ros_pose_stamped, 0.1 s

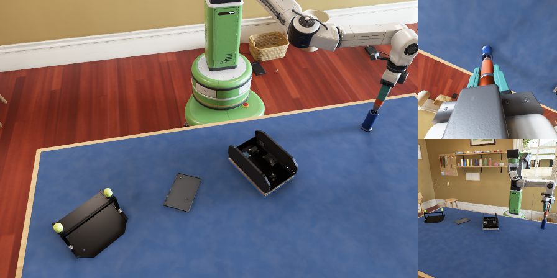R 825 428 949, 2 2 -100, 65 -76 0, 30. Base. Camera 1664 -425 1819, -65 13 -75, 19 98 0
pose: {position: {x: 0.8248, y: 0.4283, z: 0.9495}, orientation: {x: -0.937, y: -0.349, z: -0.014, w: 0.008}}
gripper: {position: 0.0298}
base: {forward: 0.0000, left: 0.0000, turn_left: 0.000}

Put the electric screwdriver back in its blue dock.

pose: {position: {x: 0.8251, y: 0.4284, z: 0.9390}, orientation: {x: -0.937, y: -0.349, z: -0.015, w: 0.008}}
gripper: {position: 0.0000}
base: {forward: 0.0000, left: -0.0001, turn_left: 0.000}
